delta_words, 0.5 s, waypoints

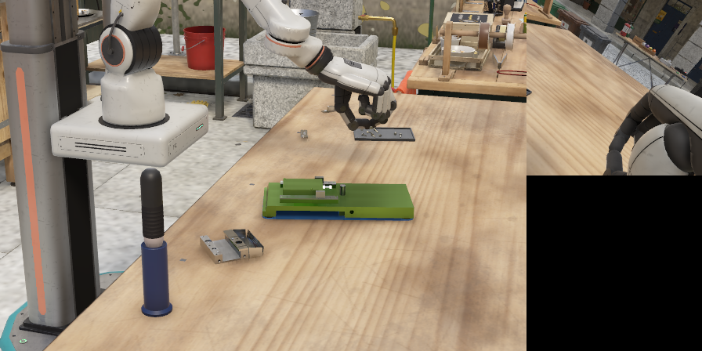R 237 559 1834, 22 97 11, 97 -22 -3, 0, tips 25 58 154, 27 74 156, 9 64 89, -14 61 79, -31 59 72. Base. Camera 1415, 0 34 94, 100 0 0

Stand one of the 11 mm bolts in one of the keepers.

R left 23 up 1 near 42 cw 21 tipleft 3t501506496i501497499m500499501r500500500l501500500
